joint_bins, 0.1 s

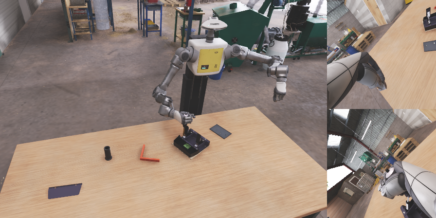R joints 8 34 13 103 101 -48 33, 636 -326 1002, 19 98 1, 98 -19 3, 0, tips 22 62 116, 21 39 76, 6 38 75, -10 34 69. L joints 35 74 -29 122 66 -66 28, 608 336 1019, 0 0 -100, -91 42 0, 0, tips 19 -46 122, 20 -56 123, 7 -48 70, -11 -45 63. Torso joints 732. Base. Camera 1684 -879 1892, -78 24 -58, 27 96 4

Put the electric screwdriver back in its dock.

129 132 128 132 126 129 136 0 128 128 128 128 128 128 128 128 128 128 128 128 128 128 128 128 128 128 128 1 128 128 128 128 128 128 128 128 128 128 128 128 128 128 128 128
